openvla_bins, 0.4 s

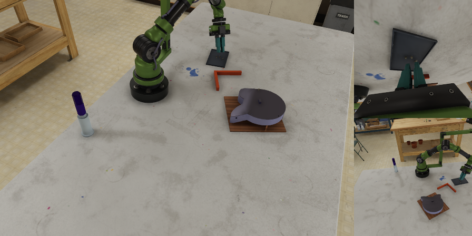R 221 -345 1442, 10 96 26, 98 -14 15, 11. Camera 811, 1 -71 -70

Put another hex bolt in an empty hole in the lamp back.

130 143 136 115 130 127 30
